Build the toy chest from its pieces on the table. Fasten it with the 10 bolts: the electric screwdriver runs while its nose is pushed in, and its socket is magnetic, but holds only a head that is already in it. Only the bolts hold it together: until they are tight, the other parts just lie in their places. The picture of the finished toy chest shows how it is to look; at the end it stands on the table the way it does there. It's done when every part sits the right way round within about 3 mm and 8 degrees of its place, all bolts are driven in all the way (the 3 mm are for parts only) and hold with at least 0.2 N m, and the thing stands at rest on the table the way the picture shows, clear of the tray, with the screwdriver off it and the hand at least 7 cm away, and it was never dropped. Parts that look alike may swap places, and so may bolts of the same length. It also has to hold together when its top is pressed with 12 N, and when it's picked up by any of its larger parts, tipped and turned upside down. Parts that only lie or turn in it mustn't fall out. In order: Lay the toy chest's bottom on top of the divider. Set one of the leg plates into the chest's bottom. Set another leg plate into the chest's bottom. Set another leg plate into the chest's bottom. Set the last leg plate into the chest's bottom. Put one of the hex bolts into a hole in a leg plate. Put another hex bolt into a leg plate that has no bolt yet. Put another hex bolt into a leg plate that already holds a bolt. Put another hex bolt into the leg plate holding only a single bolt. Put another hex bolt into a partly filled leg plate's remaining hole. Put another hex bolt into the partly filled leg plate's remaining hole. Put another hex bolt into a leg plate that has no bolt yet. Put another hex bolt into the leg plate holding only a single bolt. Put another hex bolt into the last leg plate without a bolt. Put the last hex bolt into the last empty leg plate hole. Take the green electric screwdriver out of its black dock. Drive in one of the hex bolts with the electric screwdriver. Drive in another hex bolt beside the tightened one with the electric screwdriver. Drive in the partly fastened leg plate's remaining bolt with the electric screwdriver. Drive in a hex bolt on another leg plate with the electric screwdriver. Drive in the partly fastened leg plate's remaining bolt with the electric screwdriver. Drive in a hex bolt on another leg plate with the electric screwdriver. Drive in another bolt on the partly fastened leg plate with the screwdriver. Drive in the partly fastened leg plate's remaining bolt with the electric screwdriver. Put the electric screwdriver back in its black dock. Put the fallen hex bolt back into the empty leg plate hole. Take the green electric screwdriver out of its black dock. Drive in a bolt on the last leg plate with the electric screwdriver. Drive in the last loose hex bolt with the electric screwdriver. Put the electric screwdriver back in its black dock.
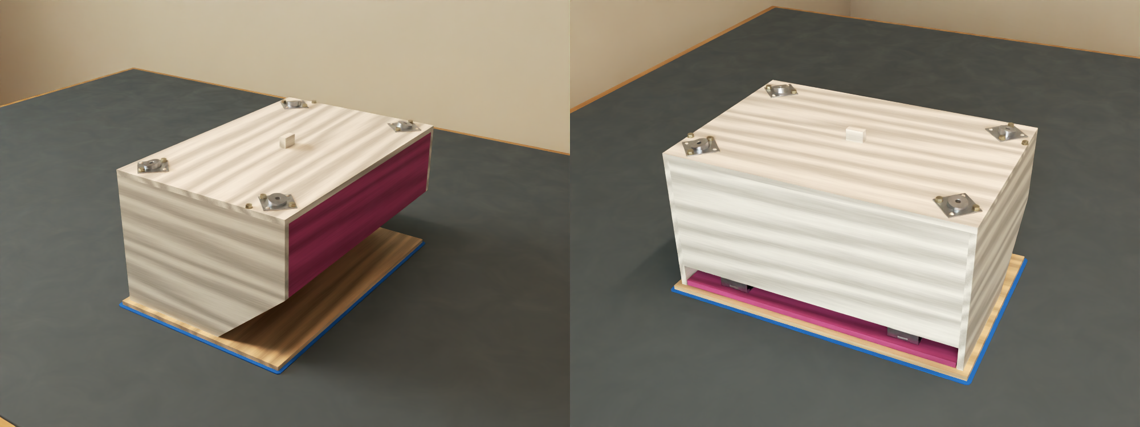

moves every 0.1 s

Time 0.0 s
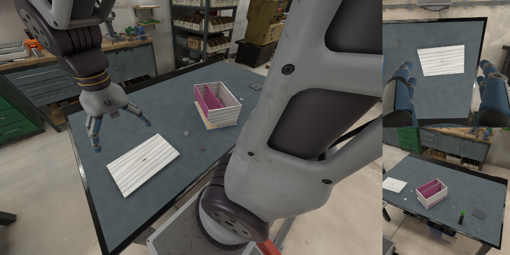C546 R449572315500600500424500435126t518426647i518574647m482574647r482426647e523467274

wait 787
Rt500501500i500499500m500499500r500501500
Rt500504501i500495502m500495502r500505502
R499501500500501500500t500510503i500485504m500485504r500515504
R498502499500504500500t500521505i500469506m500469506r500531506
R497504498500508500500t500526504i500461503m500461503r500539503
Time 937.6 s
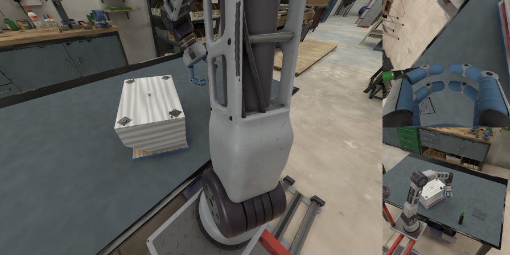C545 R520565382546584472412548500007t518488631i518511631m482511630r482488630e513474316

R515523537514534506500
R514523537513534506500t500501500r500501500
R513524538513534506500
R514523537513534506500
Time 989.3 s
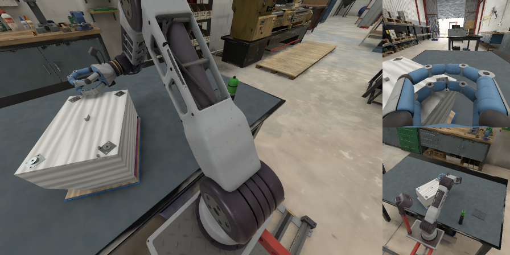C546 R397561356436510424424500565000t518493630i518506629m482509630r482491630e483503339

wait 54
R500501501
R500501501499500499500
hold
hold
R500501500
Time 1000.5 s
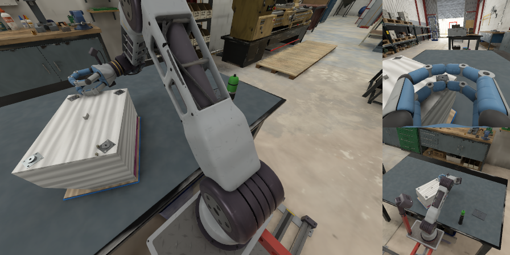C545 R397560356435510424424501565000t518493630i518506629m482509630r482491630e482502338

hold
hold
hold
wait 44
Rm500497498
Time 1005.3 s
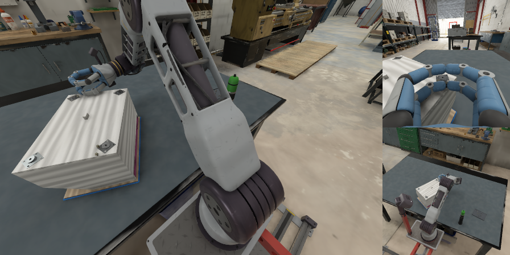C545 R397560356435510424424501565000t518493630i518506629m482509630r482491630e482502338

Rt500499500i500501500m500499499r500501499
Rt500496501i500504501m500502500r500498500
Rt500495501i500506501m500503500r500496500
Rm500504501
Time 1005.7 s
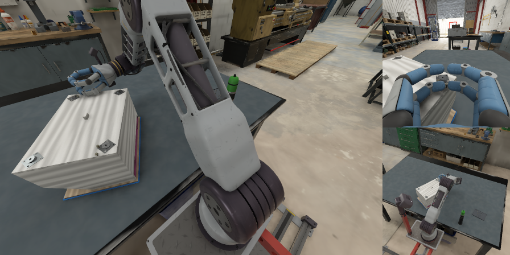C545 R397560356435510424424501565006t518489631i518511630m482511630r482489630e482502338

Rm500502500
Rm500501500
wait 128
R500499500
R500498500
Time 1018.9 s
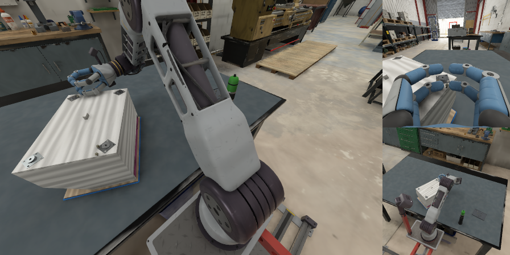C545 R397560356435510424424501565009t518488631i518513630m482512631r482487631e482502338

R500494500
R501490500
R504486502500502499500
R510483505498505496500
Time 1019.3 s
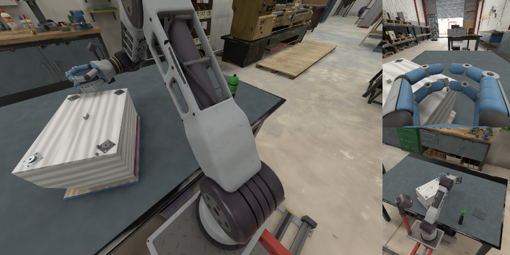C545 R398555356434511425425502566009t518488631i518513630m482512631r482487631e483500337

R519482509497509492500r500501500
R528484514495514488500
R537489518494518485500
R543495521493521483500
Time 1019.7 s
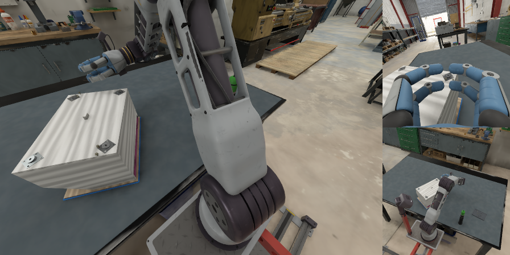C545 R409550363423518439442519579009t518487631i518513630m482512631r482488630e494490331

R546501522493521482500
R546506523493520482500
R547509523493519483500t500501500i500499500m500499500
R548510523493519484500
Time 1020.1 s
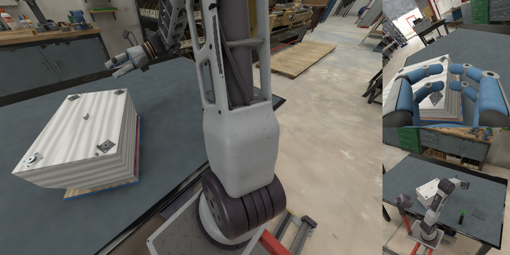C545 R428553373414532460473538588008t518488631i518512630m482512630r482488630e507482324

R549512523494518484500
R549515523494518484500
R548516523494518484500
R547516523494517485500
